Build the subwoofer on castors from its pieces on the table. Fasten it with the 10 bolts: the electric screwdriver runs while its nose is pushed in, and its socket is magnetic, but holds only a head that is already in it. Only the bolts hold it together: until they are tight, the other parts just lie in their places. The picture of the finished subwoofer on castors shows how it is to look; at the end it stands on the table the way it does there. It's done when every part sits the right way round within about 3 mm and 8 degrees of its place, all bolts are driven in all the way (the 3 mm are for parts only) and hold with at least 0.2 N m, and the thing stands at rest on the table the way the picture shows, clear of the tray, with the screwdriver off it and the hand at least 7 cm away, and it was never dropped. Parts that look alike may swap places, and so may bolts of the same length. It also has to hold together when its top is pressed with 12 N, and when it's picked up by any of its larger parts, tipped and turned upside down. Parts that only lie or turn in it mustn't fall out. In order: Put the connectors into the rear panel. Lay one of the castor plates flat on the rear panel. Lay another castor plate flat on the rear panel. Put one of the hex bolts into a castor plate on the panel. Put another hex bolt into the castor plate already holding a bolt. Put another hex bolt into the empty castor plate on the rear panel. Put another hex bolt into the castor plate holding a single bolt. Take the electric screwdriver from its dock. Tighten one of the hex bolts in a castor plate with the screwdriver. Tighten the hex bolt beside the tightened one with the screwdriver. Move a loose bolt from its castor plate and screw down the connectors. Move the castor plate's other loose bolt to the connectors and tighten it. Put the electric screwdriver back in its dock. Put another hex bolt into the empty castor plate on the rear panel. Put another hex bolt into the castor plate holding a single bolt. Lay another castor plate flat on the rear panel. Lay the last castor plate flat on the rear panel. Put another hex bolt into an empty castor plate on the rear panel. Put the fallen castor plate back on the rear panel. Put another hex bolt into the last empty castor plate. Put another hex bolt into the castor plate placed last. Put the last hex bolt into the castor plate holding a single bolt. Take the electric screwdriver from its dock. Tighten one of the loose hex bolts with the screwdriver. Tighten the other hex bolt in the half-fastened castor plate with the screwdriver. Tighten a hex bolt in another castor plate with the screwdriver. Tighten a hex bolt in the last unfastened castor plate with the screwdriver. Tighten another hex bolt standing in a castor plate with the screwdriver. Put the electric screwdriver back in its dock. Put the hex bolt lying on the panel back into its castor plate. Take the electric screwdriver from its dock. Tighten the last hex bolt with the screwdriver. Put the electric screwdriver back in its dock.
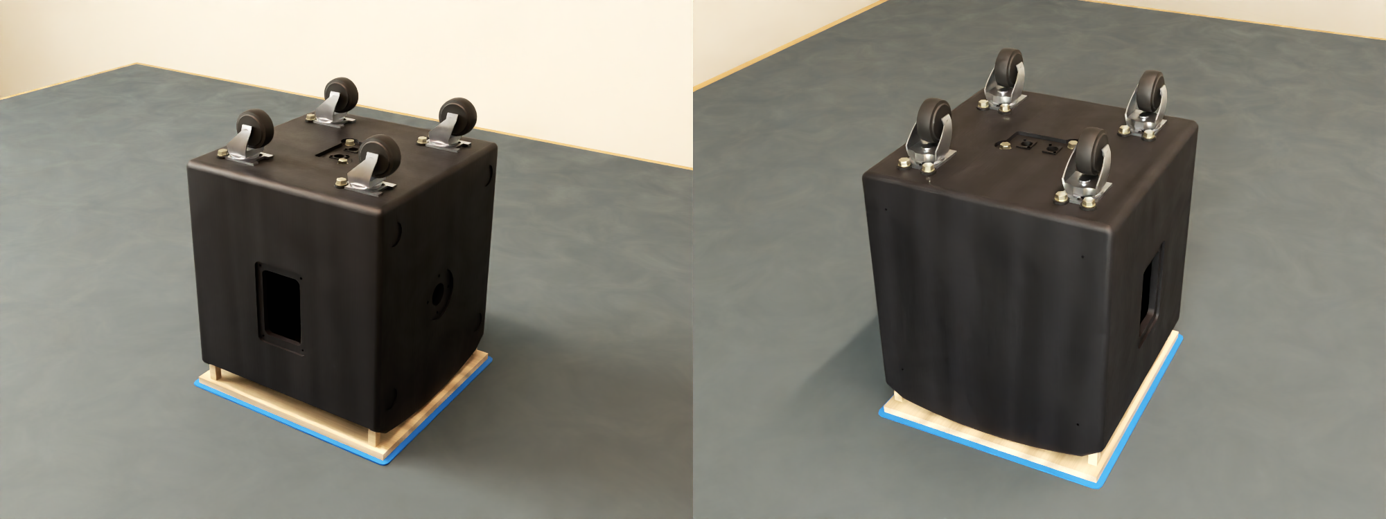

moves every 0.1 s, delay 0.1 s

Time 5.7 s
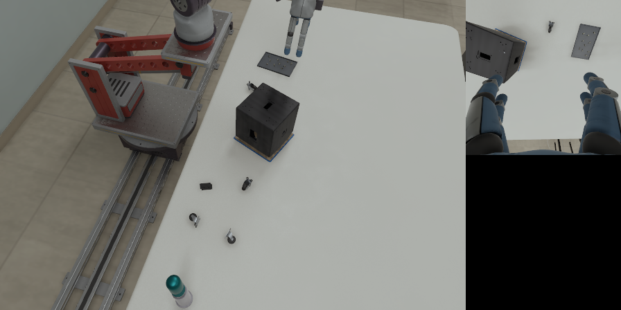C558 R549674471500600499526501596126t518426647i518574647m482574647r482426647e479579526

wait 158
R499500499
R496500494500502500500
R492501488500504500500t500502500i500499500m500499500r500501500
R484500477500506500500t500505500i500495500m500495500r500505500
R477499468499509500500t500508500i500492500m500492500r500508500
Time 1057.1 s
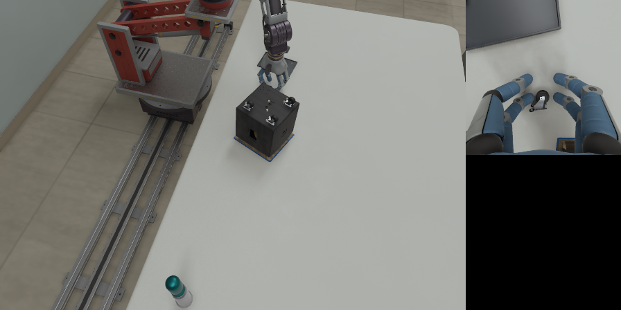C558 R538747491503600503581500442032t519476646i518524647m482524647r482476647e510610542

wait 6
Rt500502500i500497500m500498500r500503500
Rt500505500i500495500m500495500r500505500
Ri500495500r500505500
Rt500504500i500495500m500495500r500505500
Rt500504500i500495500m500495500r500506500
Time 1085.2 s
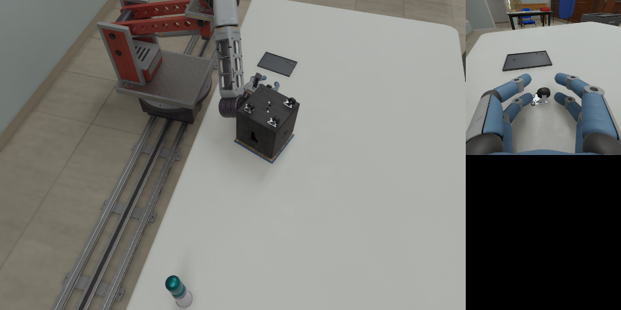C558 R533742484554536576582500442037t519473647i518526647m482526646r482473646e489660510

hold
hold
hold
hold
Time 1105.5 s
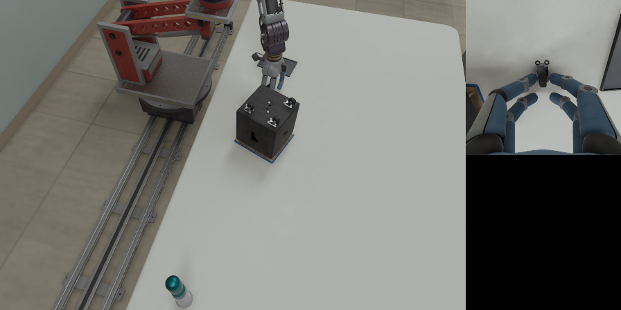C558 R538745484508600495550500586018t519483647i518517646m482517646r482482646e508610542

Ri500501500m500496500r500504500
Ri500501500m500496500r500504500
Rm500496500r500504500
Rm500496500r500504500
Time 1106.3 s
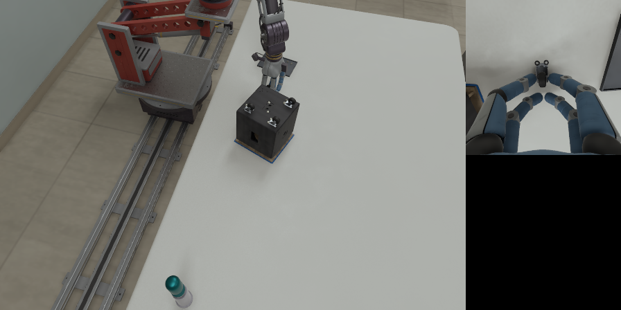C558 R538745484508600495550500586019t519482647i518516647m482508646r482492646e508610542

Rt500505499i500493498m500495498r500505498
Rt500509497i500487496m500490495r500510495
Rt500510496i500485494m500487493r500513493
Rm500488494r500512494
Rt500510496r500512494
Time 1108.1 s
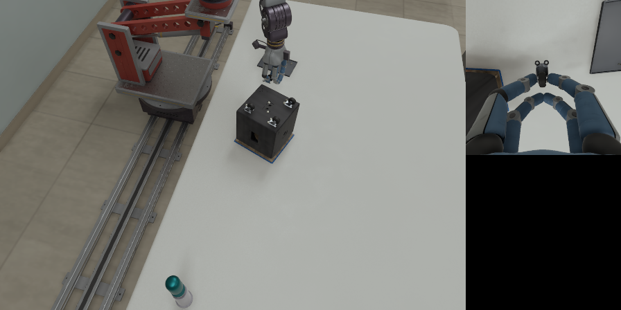C558 R537726480508600495551501586014t519484646i518514646m482505646r482494646e504602549

R495452480500502500500
R494459479
R493465473501502500500
R492468464
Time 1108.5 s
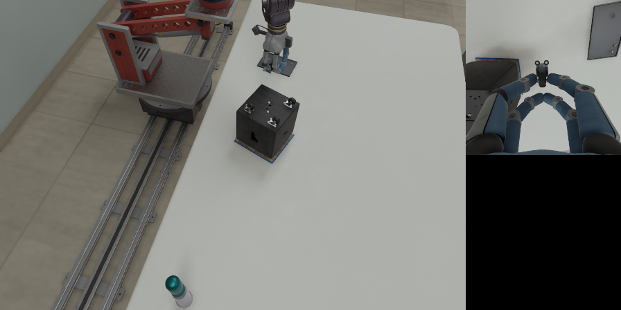C558 R535706472507600494553501585014t519484646i518514646m482505646r482494646e500598552

R492473458500502500500
R494477456
R495483457500502500500
R494491460500502500500
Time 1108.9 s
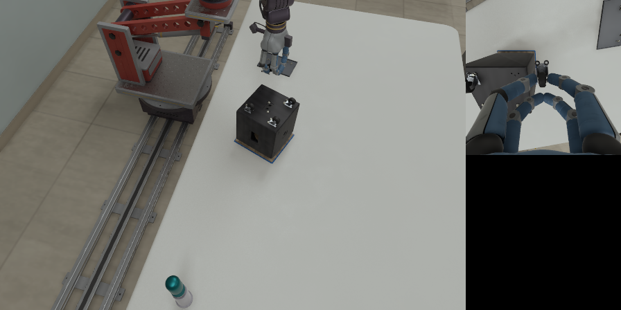C558 R532694455507600495556500583014t519484646i518514646m482505646r482494646e499604544

R493499467
R495505477
R497507488
R499506496499501500500
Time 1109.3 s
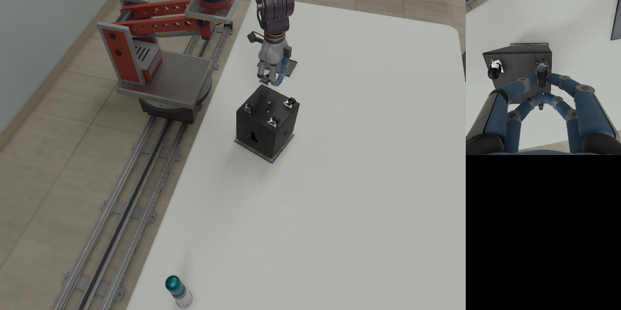C558 R530692442507600495557500582014t519484646i518514646m482505646r482494646e499615534

R500504500
R500503500
hold
hold
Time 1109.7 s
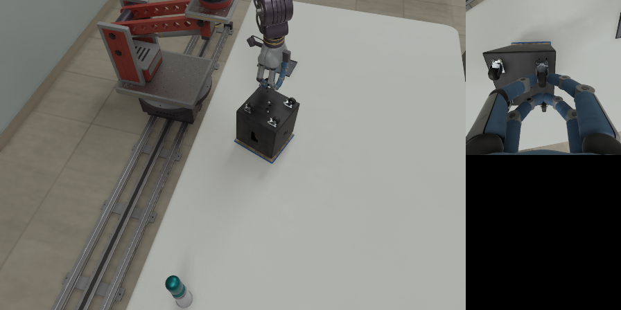C558 R530694440507600494558501582014t519484646i518514646m482505646r482494646e499615533

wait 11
Ri500487495
R501502500
R501507500501500500500
R502511500502501500500
R501512500
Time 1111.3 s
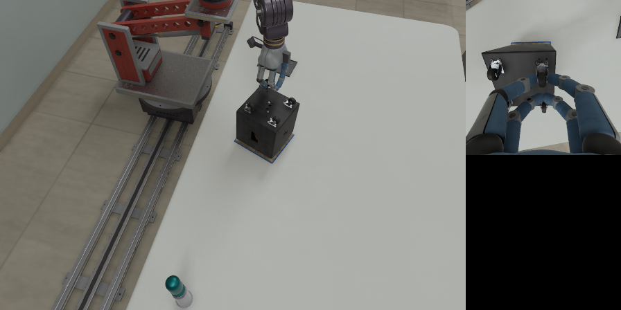C558 R530695441507600495558500582014t519484646i518514646m482505646r482494646e499616533

R501509500
R500507500
R500504500
R500502500
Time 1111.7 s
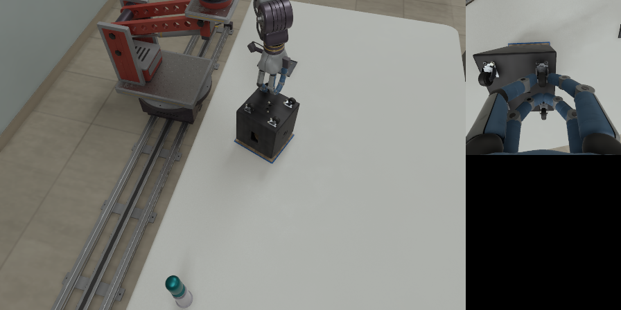C558 R530700440507600496559499581014t519484646i518514646m482505646r482494646e500618532

hold
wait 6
R500500500500500501500
R500500500500500502500
hold
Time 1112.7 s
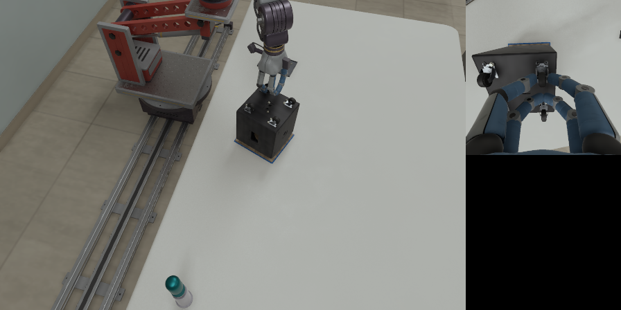C558 R530700440506600496558500581014t519484646i518514646m482505646r482494646e500618532

R500502500
hold
R500503500
R500502500
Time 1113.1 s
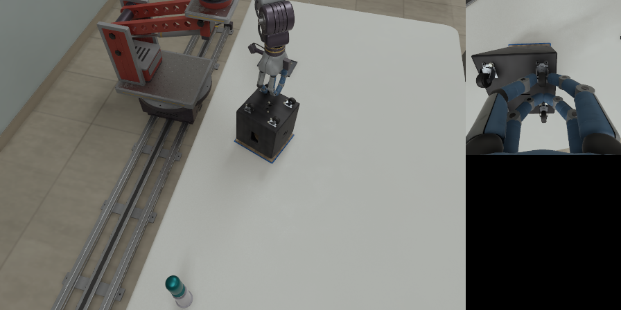C558 R530701440505600496559500581014t519484646i518514646m482505646r482494646e500618531

R500502500
R500502500
R500502500
R500502500
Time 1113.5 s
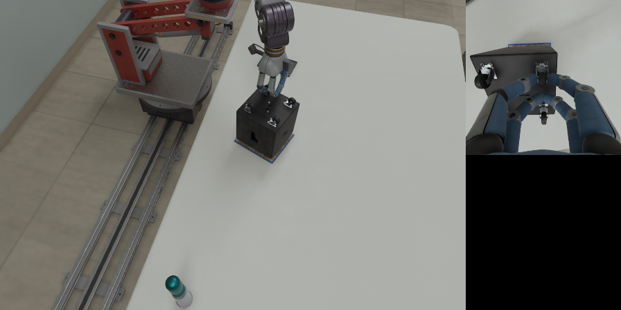C558 R530702440505600496559500581014t519484646i518514646m482505646r482494646e500618531

R500502500
hold
R500500500
hold
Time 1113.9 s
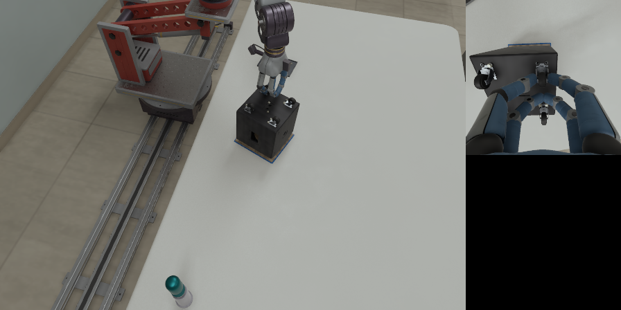C558 R530702440505600496559500581014t519484646i518514646m482505646r482494646e501618531

hold
hold
hold
hold
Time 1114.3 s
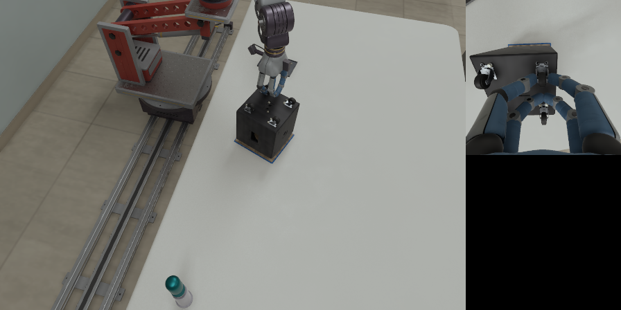C558 R530702440505600496559500581014t519484646i518514646m482505646r482494646e501618531

Rt500507497i500490496m500491496r500509496
Rt500502499i500496499m500497499r500503499
Rt500499500i500501500m500501500r500499500
hold
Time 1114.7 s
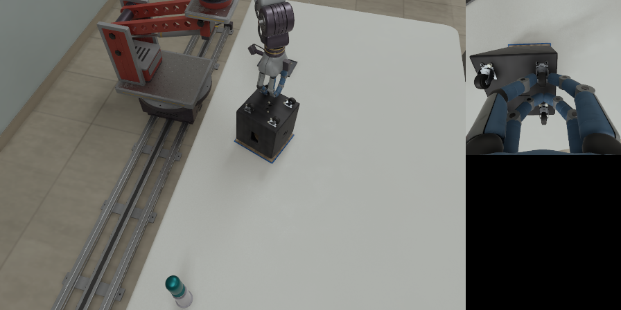C558 R530702440505600496559500581015t519483646i518514647m482506646r482494646e501618531

Rt500499500i500501500m500501500r500499500
Rt500499500i500501500
Rt500497500i500503500m500503500r500497500
Rt500494500i500507500m500509500r500491500
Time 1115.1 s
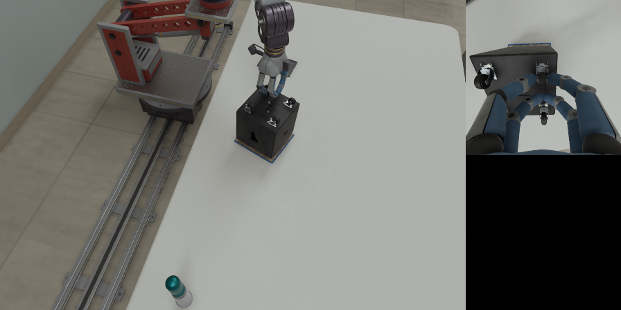C558 R530702440505600496559500581019t519482647i518516647m482508646r482492646e501618531

Rt500494500m500513500r500487500
Rt500497500i500504500
Rm500508501r500493501
Rt500502500
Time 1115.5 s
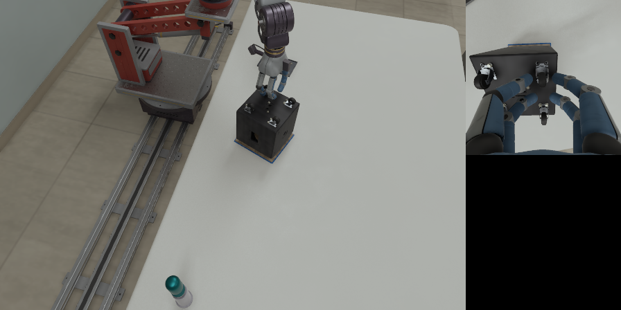C558 R530702440505600496558500581030t519476647i518522647m482519646r482481646e501618531

Rr500498500
Rm500501500r500499500
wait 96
R500499500
R500497500
R500492500
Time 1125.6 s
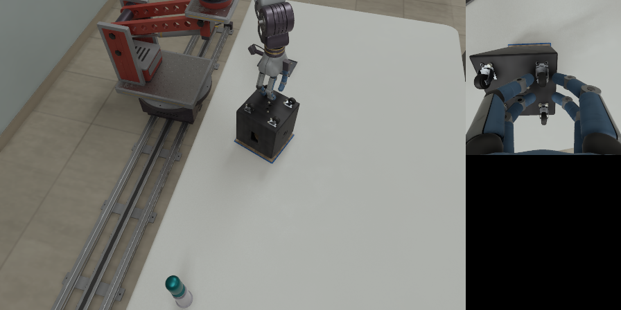C558 R530702440505600496558500581028t519478647i518522647m482522647r482478647e500618531

R500485501
R500478501
R500474500
R501474500
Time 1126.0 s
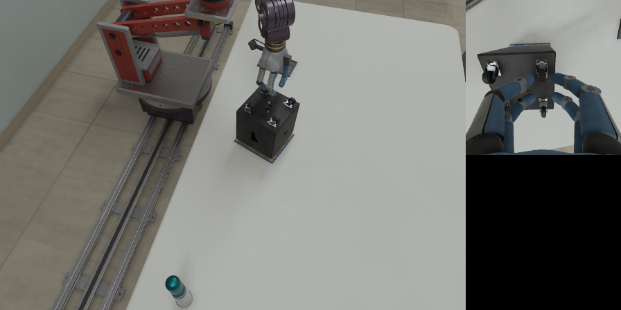C558 R530696441505600496559500581028t519478647i518522647m482522647r482478647e500617532

R501480500
R501487500
R501494499
hold
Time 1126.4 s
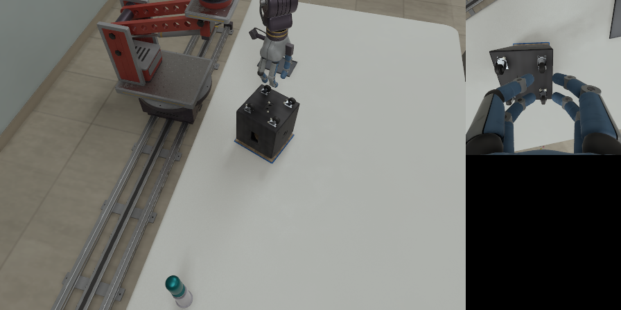C558 R530687441505600496559500581028t519478647i518522647m482522647r482478647e500616533

R500500500
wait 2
B500502500
B500511500
B500524500
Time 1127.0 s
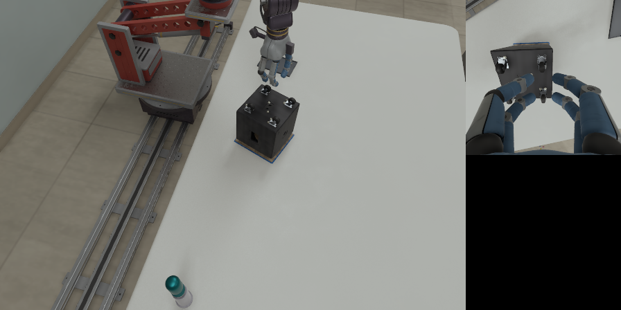C558 R531687441505600496559500581028t519478647i518522647m482522647r482478647e500616533

B500538500
B499549500
B499558500
B499563501
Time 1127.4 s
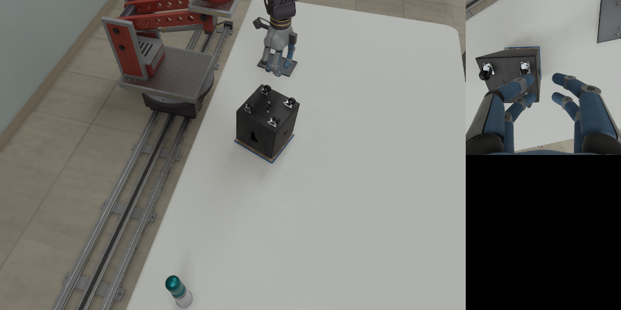C558 R534687454505600496559500581028t519478647i518522647m482522647r482478647e504616547

B499565501
B500564500
B500559500
B499552500
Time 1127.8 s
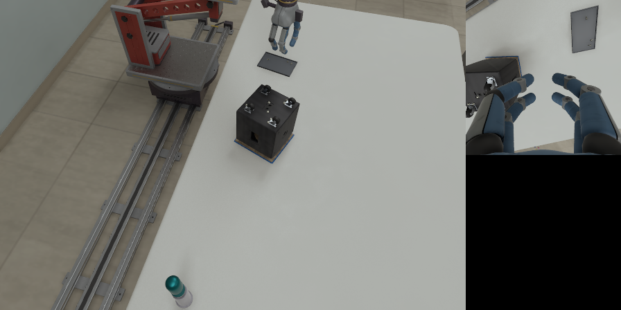C558 R541687480505600496558500581028t519478647i518522647m482522647r482478647e511616573

B499542500
B500530500
B500516500
hold
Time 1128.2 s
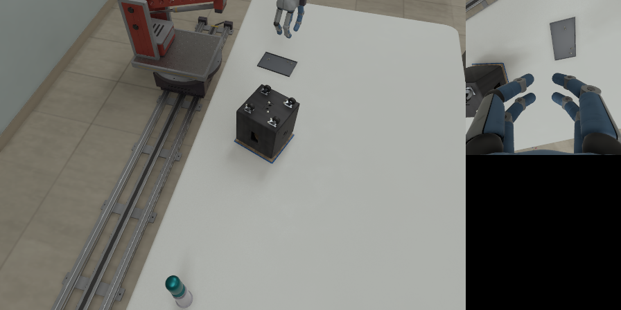C558 R546687499505600496558500581028t519478647i518522647m482522647r482478647e515616591

hold
hold
hold
hold
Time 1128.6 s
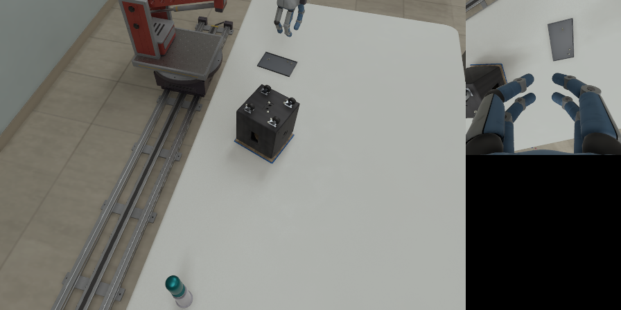C558 R546687499505600496558500581028t519478647i518522647m482522647r482478647e515616592

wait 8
R500501501t500497500i500503500m500503500r500496500
R500503501500501500500t500493500i500507500m500507500r500493500
R501507503500502500500t500490500i500510500m500510500r500490500
R501511505501503500500t500489500i500511500m500511500r500489500
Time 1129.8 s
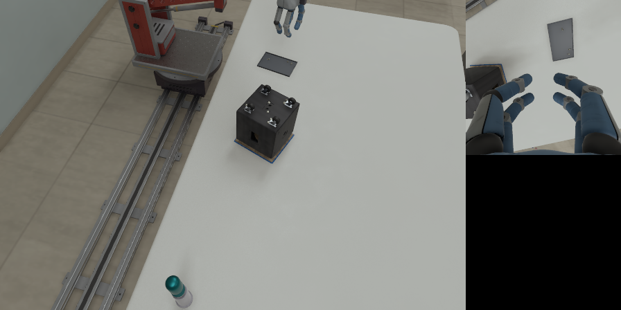C558 R546688500505600496559500581037t519473647i518526647m482526647r482474647e515616592

R501514506501504501500t500489500i500512500m500512500r500488500
R500517507500504501500t500489500i500512500m500512500r500488500
R501521509500505501500t500489500i500512500m500512500r500488500
R502525511501507500500t500489500i500512500m500512500r500488500
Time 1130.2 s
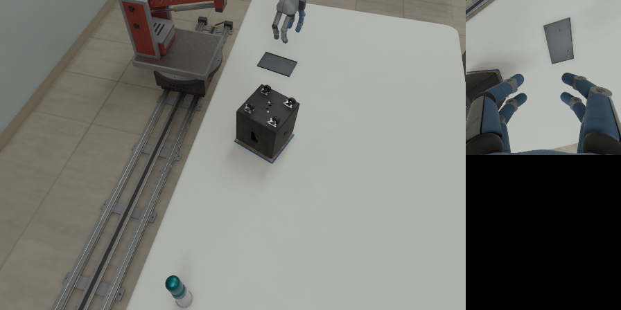C558 R546694503504600496563500577064t519460647i518540647m482540647r482461647e516615593

R503529512501508500500t500489500i500512500m500512500r500488500
R501530513501508501500t500488500i500512500m500512500r500488500
R501530513501507501500t500488500i500512500m500512500r500488500
R501531513501507501500t500489500i500512500m500512500r500488500
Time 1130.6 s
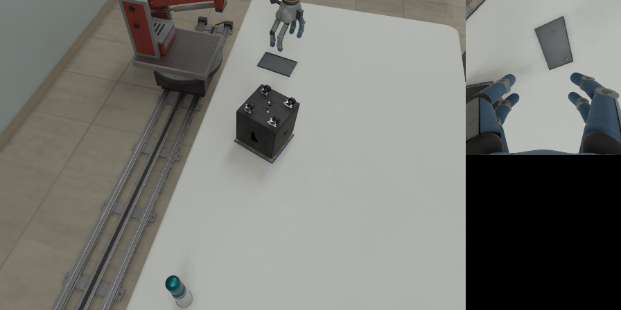C558 R547706508503600497572500570093t519445647i518554647m482554647r482446647e517614594

R500530512501508501500t500489500i500512500m500512500r500488500
R499530512501508501500t500488499i500512499m500512499r500488499
R499529513501508501500t500491500i500511499m500511499r500489499
R501528514501507501500
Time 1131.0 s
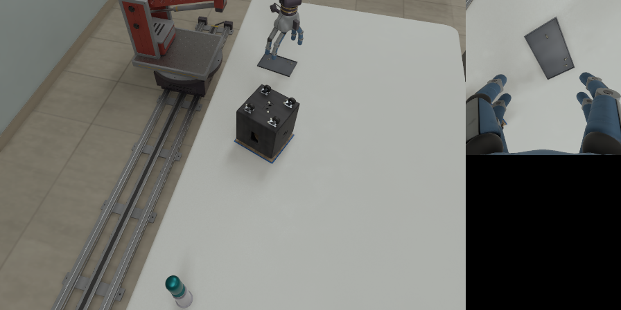C558 R547719513501600498579500561122t519431646i518569647m482569647r482432647e518615594

R502526513501507501500t500497500
R502523510500506501500
R501519508500505500500
R500517507501504500500
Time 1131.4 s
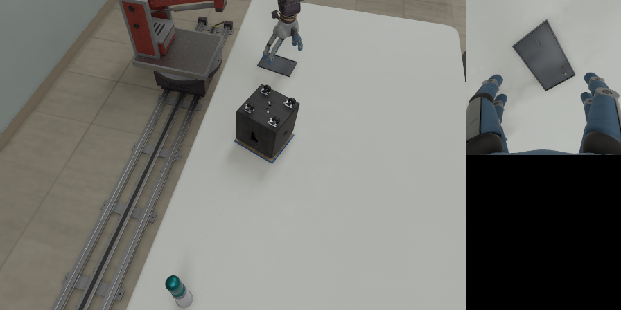C558 R547729518500600499584501554126t519426646i518574646m482574646r482426646e520616593

R500513505501503500500
R500510504500502500500
R500505502500502500500
hold
